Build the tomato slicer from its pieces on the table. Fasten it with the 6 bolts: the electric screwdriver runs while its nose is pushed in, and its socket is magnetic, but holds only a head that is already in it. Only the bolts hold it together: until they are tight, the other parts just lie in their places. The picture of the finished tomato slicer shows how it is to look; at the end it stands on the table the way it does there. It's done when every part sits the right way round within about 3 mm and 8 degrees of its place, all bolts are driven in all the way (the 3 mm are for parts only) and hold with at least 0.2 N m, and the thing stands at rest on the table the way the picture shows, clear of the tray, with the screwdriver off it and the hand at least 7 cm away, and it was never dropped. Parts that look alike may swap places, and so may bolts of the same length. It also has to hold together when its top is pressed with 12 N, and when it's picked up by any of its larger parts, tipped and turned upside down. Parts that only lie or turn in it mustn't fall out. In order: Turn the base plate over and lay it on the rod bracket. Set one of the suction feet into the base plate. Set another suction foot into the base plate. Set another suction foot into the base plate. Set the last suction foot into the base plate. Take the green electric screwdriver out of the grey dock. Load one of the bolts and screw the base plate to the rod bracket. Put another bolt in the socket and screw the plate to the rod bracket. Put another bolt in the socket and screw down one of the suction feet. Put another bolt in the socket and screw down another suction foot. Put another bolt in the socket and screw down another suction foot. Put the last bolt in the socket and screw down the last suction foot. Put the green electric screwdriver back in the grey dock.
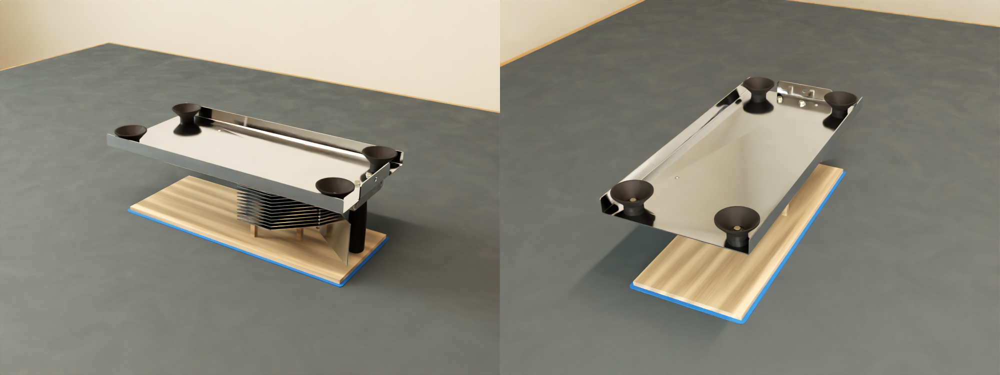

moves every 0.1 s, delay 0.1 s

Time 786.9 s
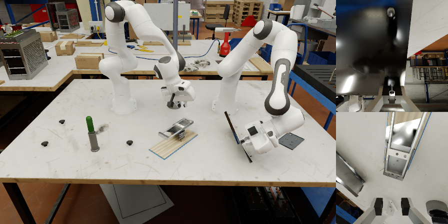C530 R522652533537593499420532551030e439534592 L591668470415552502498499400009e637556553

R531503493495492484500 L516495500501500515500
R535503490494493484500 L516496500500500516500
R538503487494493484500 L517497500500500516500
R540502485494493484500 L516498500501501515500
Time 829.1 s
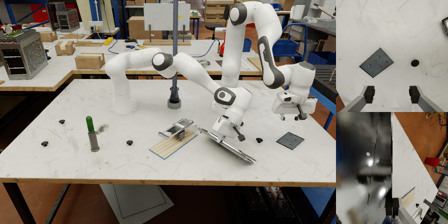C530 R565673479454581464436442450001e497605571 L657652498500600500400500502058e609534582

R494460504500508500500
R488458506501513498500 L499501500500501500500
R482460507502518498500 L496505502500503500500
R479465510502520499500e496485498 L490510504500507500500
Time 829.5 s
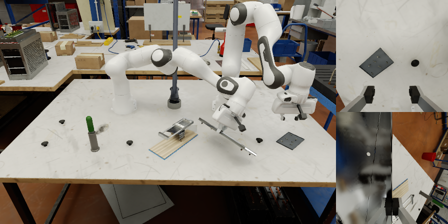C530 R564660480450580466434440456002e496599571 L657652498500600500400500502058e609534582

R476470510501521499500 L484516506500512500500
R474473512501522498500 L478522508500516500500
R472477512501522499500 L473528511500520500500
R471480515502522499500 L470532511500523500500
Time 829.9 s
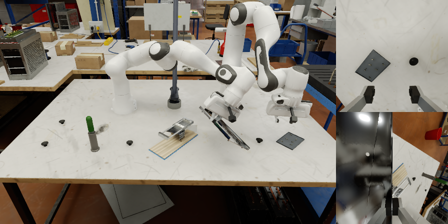C530 R553645485444581484421442480001e494591572 L651659500500600500402500519058e610534581

R469484517502522499500 L469534512500524500500
R466485519501522499500 L470532512499523500500
R465490522501521500500e492469521 L473528511499521500500
R463492523501521500500 L478524510500517500500e522507491
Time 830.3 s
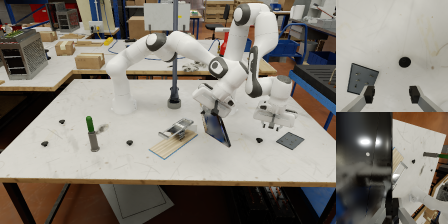C530 R540638492443582504418443506001e491578577 L638673505500600500414500551058e615536577

R461495524501520500500 L485517507500512500500
R460497524501519500500 L491510503500507501500
R460501524501518500500 L496505501
R461504523501518501500
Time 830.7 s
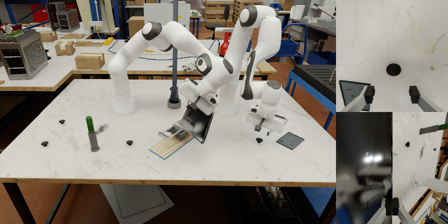C530 R525636501445582519423442527001e486565586 L632680508501600499425501566058e622538574

R463508523501517501500e485480514
R466513523501515500500
R470517521500513499500
R474520516499510498500
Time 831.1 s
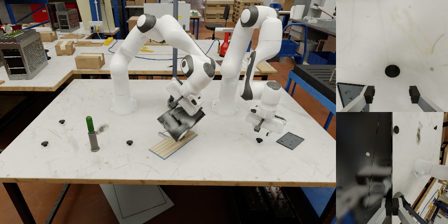C530 R507640512452580535435441548001e479556592 L631681509500600500426500567058e623538574

R482520512498506497500
R489520507496503495500
R495521504494501493500e493493510
R496522502493501492500
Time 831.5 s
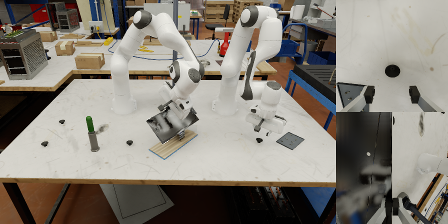C530 R499649518459583537439445556002e475552595 L631681509500600500426500567058e623538574

R497523503492500491500
R498522503492500491500
R499518503493500492500
R499514501494500494500
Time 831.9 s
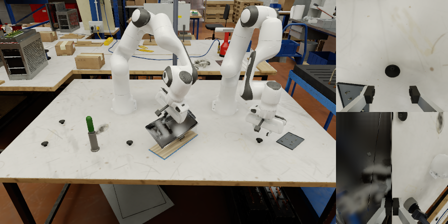C530 R497659519469591529434458562002e473549598 L631681509500600500426500567058e623538574

R499510501494499494500
R499509501495500495500
R499508501495500495500
R499507501495500495500e497498505
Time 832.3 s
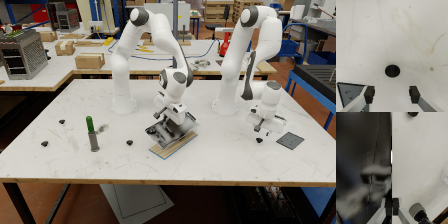C530 R497665519477595522431468564002e471548599 L631681509500600500426500567058e623538574

R500506501495500495500
R499507501495500495500
R499506500495500495500
R499505500495500495500
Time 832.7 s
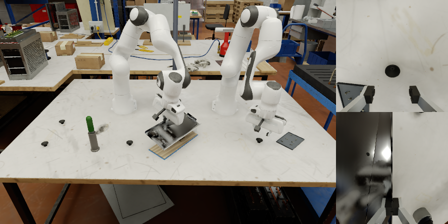C530 R496668520483597516429477566001e469547601 L631681509500600500426500567058e623538574

R499505500495500495500
R499505501495500495500
R499504501495500496500
R500504501496501497500
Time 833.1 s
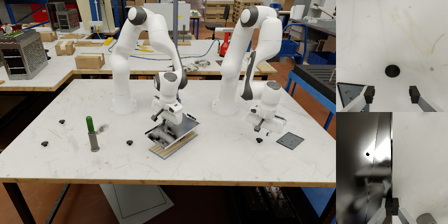C530 R496671520491599509427487567001e467545601 L631681509500600500426500567058e623538574

R500503500497501497500
R499502500498500498500
R500502500498500499500
R500502500498501499500
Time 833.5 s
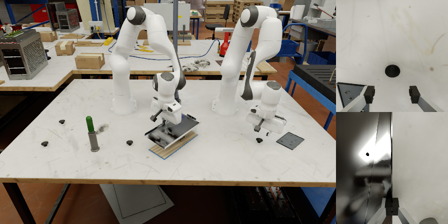C530 R496672520495600505427493567001e466544600 L631681509500600500426500567058e623538574

R500502500498501498500
hold
R499501500499501498500
R499502500499500498500
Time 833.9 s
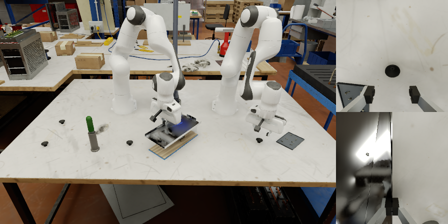C530 R496673520497600502426496568001e466544600 L631681509500600500426500567058e623538574

R500502500498500498500
R500502501
R499502501
R498501501
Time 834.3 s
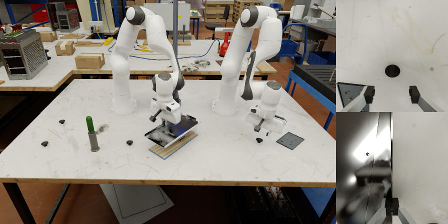C530 R496673521499600500426500568001e465544600 L631681509500600500426500567058e623538574

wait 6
R497500500
R496501498
R497501497
R499500497
R500500497
R501501498
R501500500
R501500501
R499500502
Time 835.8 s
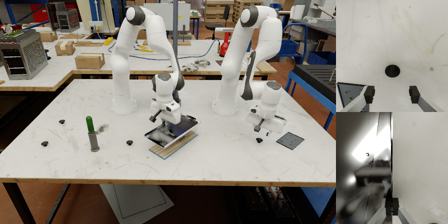C530 R496674521500600500427500568001e465544600 L631681509500600500426500567058e623538574

R498500502
R497501501
R497500500
R497500498
R497500497
R498500497
R499500498
hold
R500500499
R499499500
hold
R499499499
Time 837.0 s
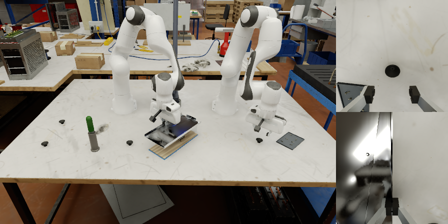C530 R496674521500600500426500568001e465544599 L631681509500600500426500567058e623538574

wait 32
R499501499500501500519
hold
hold
hold
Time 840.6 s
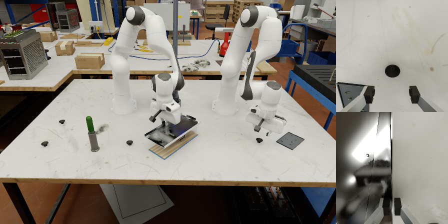C530 R495674520500600500427500568015e465544599 L631681509500600500426500567058e623538574

hold
hold
R500499501
R500495500
R501490500500500500530
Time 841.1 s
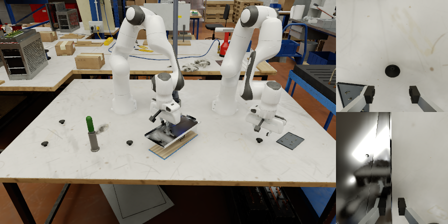C530 R495674521499600500427499568020e465544599 L631681509500600500426500567058e623538574

R505482501
R509475504e482490511
R517472508
R526473513
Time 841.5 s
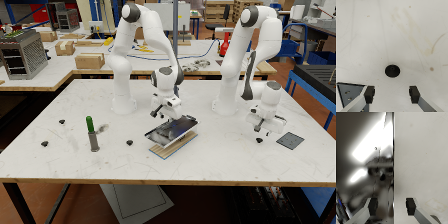C530 R498665522500600500427500568050e459541602 L631681509500600500426500567058e623538574

R528474513
R525476511 L500500500
R518482507
R512489505
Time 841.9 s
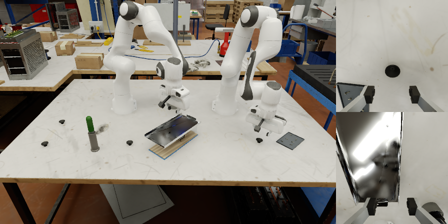C530 R509654527500600500427500568050e455539609 L631681509500600500426500567058e623538574

R505495503
hold
hold
hold
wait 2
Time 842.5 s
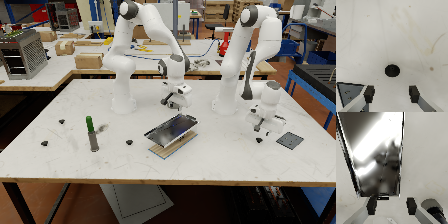C530 R511652528500600500427500568050e455539611 L631681509500600500426500567058e623538574

hold
hold
R501500500
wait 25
R497500497500499500508
R493501492500497500500
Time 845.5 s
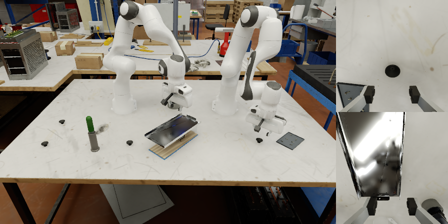C530 R511652528500600500427500568050e455539610 L631681509500600500426500567058e623538574

R487502483500495500500
R481503474500492500500
R475503465500490499500
R472504460500489499500
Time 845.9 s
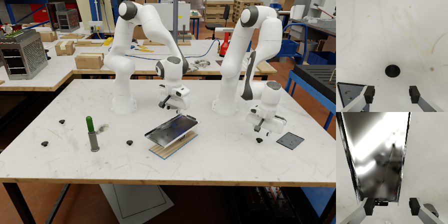C530 R506653521499600500422499562058e454538605 L631681508500600500426500567058e623538574

R469505457499488500500
R468506457499488500500
R467505457500487500500e511508479
R465504459500487500500
